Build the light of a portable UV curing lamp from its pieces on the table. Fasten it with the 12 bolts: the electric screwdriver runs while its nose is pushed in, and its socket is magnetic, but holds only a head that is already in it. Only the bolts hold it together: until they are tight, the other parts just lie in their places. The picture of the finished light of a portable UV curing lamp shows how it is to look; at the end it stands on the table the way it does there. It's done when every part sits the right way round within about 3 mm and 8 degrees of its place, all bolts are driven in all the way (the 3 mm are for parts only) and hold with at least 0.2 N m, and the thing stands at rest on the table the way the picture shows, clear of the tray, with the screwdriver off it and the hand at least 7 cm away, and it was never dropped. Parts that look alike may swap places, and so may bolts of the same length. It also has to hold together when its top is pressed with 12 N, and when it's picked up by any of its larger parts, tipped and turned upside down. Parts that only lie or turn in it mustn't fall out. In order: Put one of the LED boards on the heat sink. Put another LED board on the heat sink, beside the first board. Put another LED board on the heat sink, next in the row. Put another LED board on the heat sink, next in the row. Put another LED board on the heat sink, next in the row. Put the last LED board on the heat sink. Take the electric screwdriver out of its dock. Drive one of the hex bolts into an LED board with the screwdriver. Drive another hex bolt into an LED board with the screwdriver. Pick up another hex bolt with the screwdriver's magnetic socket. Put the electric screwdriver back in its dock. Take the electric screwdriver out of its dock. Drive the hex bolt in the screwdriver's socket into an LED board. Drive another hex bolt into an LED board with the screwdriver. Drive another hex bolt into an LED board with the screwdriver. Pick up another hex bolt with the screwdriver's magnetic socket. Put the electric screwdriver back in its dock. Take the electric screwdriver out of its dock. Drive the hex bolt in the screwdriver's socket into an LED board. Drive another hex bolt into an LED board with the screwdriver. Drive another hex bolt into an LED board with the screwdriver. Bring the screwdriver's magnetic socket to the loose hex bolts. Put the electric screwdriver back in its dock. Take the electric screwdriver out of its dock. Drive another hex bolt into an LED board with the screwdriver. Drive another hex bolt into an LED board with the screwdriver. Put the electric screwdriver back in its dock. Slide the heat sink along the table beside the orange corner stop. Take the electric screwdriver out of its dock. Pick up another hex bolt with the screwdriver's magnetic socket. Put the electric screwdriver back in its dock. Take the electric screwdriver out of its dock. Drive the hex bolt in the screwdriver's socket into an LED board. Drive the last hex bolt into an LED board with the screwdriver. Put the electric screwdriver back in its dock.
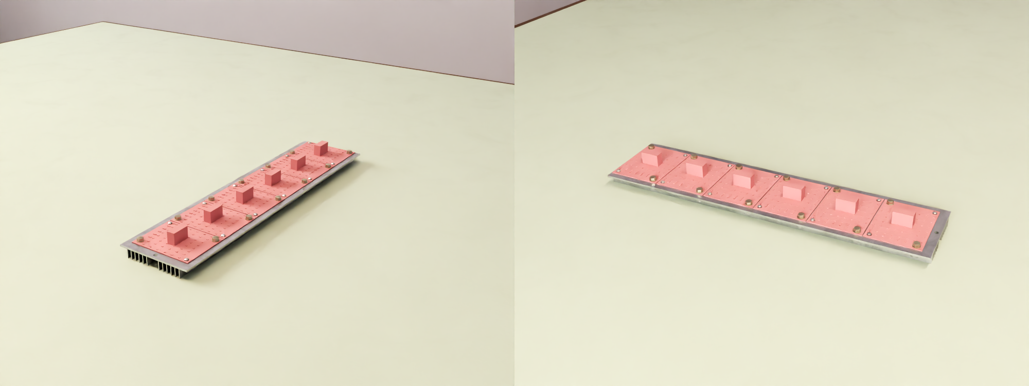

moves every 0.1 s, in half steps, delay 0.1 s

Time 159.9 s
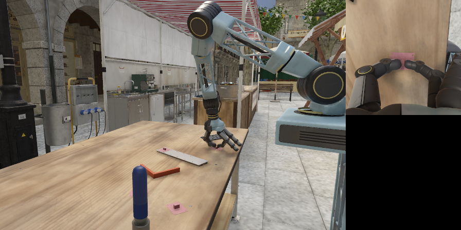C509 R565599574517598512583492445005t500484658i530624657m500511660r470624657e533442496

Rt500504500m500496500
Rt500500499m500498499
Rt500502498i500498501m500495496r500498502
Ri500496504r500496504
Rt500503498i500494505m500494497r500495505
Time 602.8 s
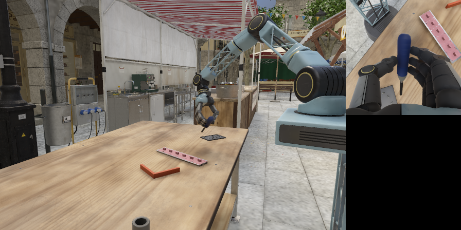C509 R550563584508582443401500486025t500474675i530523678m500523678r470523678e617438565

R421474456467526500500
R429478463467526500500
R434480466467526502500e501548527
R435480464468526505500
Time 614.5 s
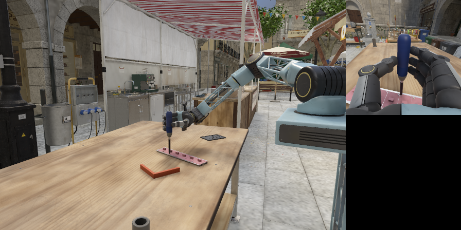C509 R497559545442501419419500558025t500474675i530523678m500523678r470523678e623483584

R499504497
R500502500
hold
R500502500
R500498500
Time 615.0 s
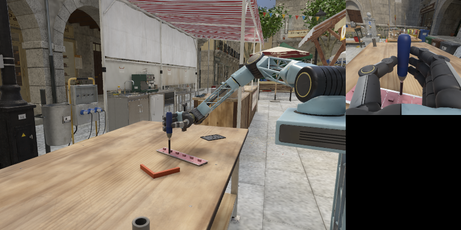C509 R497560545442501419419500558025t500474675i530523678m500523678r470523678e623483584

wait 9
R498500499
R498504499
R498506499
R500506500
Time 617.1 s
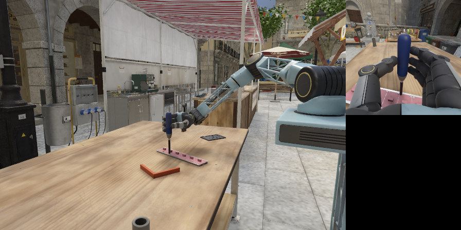C509 R497561545442501419419500558025t500474675i530523678m500523678r470523678e622484584

hold
R500506500
hold
hold
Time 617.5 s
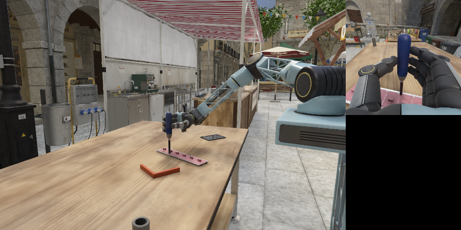C509 R497561545442501419419500558025t500474675i530523678m500523678r470523678e622484584

hold
hold
R500506500
hold
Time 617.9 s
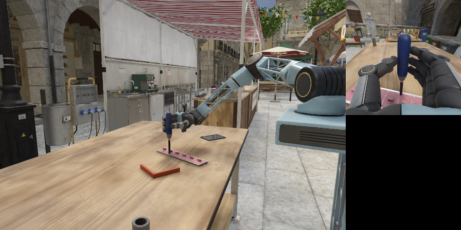C509 R497561545442501419419500558025t500474675i530523678m500523678r470523678e622484584

hold
hold
R500506500
hold
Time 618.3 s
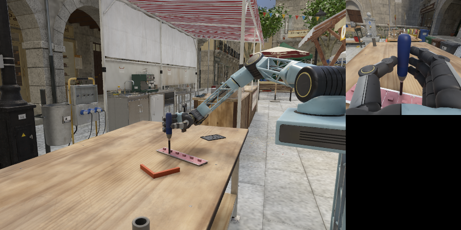C509 R497561545442501419419500558025t500474675i530523678m500523678r470523678e622484584

hold
R501506498
hold
hold
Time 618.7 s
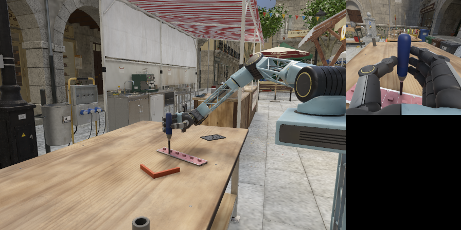C509 R497561545442501419419500558025t500474675i530523678m500523678r470523678e622484584

hold
R500506500
hold
hold
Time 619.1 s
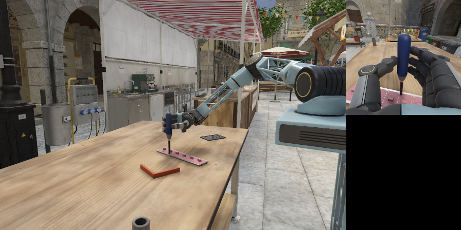C509 R497562545442501419419500558025t500474675i530523678m500523678r470523678e622485584

hold
R500506500
hold
Rt500523491i500483493r500485494
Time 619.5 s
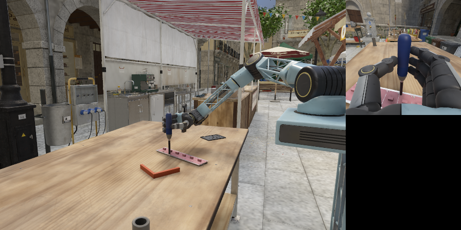C509 R497562545442501418418500558025t500475674i530524679m500524678r470524678e622485584

R500506500r500485495
hold
Ri500484494
R500506500
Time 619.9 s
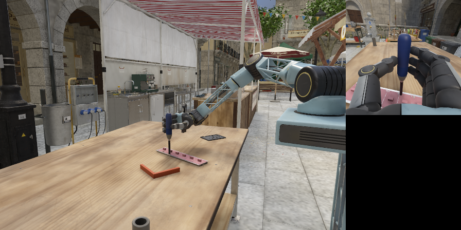C509 R497562545442501418418500558025t500475675i530523678m500523678r470523678e622485584

hold
hold
hold
hold
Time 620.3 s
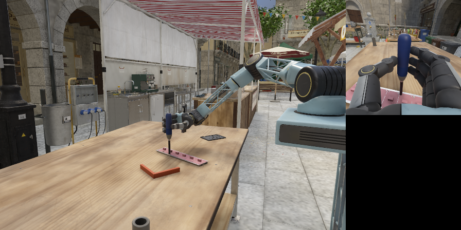C509 R497562545442501419419500558025t500475675i530523678m500523678r470523678e622485584

hold
R500508500
hold
R500506500
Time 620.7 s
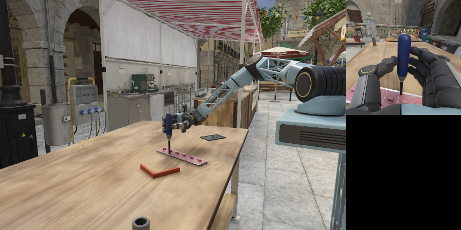C509 R497562545442501419419500558025t500475675i530523678m500523678r470523678e622485584

hold
hold
hold
hold
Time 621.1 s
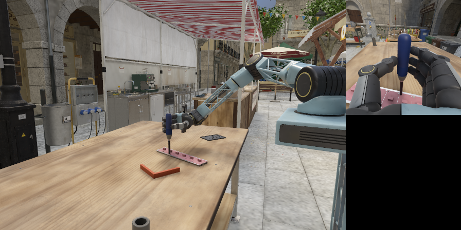C509 R497562545442501419419500558025t500475675i530523678m500523678r470523678e622485584

hold
hold
hold
Re534540510
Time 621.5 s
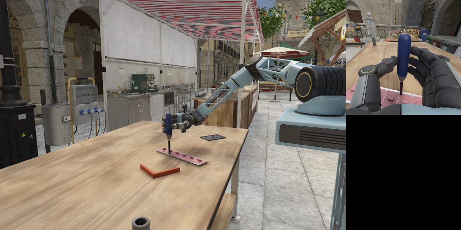C509 R497562545442501419419500558025t500475675i530523678m500523678r470523678e622485584

hold
R503506502
hold
hold
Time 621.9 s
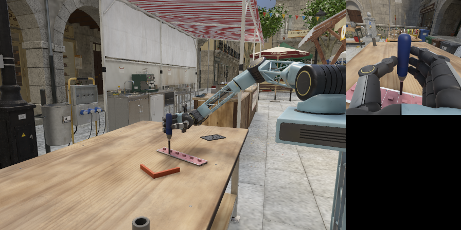C509 R497562545442501419419500558025t500474675i530523678m500523678r470523678e626489586

hold
hold
hold
hold
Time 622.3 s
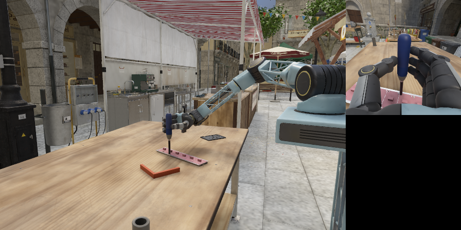C509 R497562545442501419419500558025t500475675i530523678m500523678r470523678e626490586

hold
hold
hold
hold
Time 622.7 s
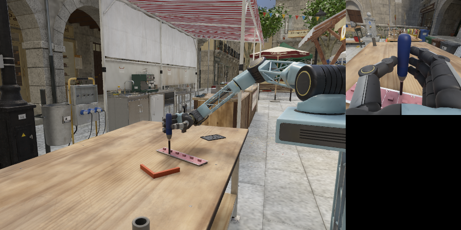C509 R497562545442501419419500558025t500475675i530523678m500523678r470523678e626490586

hold
hold
hold
hold
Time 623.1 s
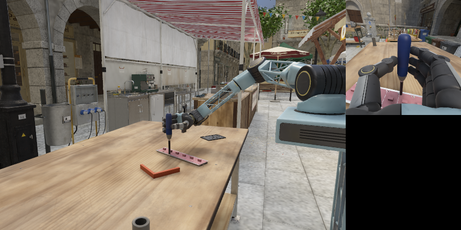C509 R497562545442501419419500558025t500475675i530523678m500523678r470523678e626490586

hold
hold
hold
hold
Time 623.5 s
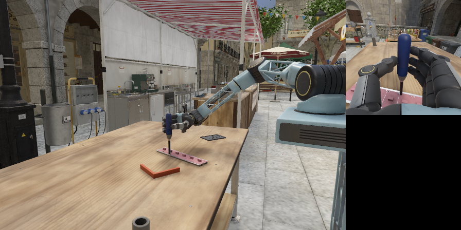C509 R497562545442501419419500558025t500475675i530523678m500523678r470523678e626490586

hold
hold
hold
hold
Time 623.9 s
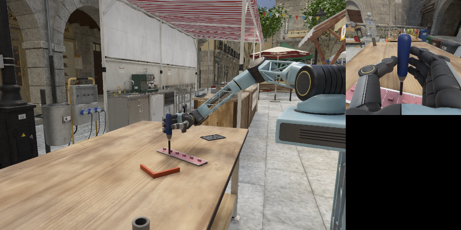C509 R497562545442501419419500558025t500475675i530523678m500523678r470523678e626490586

R500502500
R501500498502500501500
R509498494504500505500
R516498487510500511500r500487496
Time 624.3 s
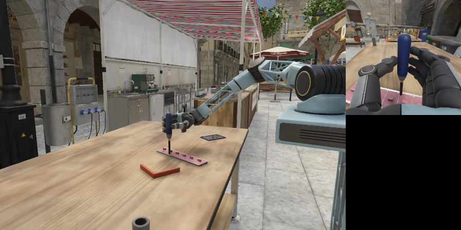C509 R497561545442501419419500558025t500474675i530523678m500523678r470523678e626489586

R525502476520500518500
R533504469525500524500
R537506465526500526500
R535508468525500524500
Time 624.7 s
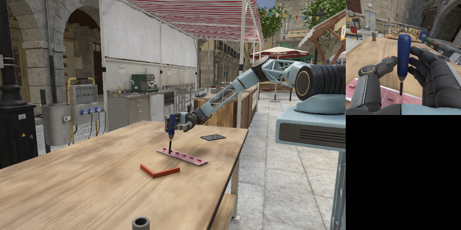C509 R502561540442504419420483557025t500475675i530523678m500523678r470523678e633488586

R526506474521500519500r500486495
R517504482513498513500
R508498491507498507500
R503488492502500504500
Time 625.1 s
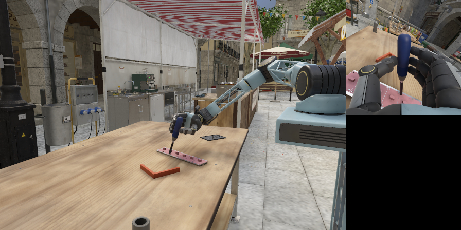C509 R508563535441508420424463553025t500474675i530523678m500523678r470523678e641489586

R506476487502500501500
R509470482502500501500
R507474486
R505486489
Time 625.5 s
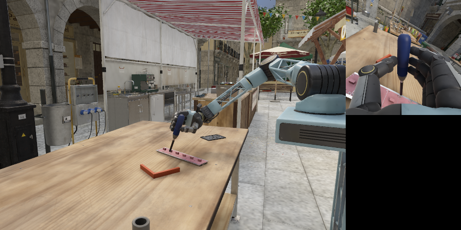C509 R509559532441508420424461552025t500474675i530523678m500523678r470523678e644486585

R502494494
hold
hold
hold
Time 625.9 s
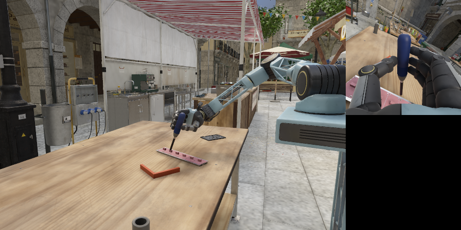C509 R509557531441508420424461552025t500474675i530523678m500523678r470523678e645484585

hold
hold
hold
hold
R500498500
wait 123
Rm500487496
Ri500485495
hold
hold
hold
hold
hold
hold
hold
hold
hold
hold
hold
hold
hold
hold
hold
hold
hold
hold
hold
hold
hold
hold
hold
hold
hold
hold
hold
hold
hold
hold
hold
hold
hold
hold
hold
hold
hold
hold
hold
hold
R501498503
R500494507501502498500
R501488517503506495500
R501484527507510493500
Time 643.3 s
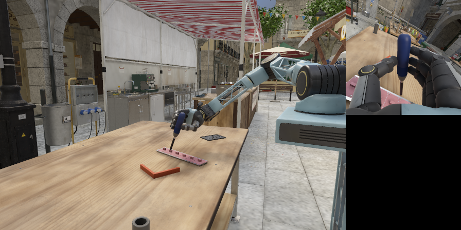C509 R509557532440509420424461552025t500474675i530523678m500523678r470523678e645484585

R502482537510516488500
R499482542513522484500
R496486538515524481500
R492494533516526479500
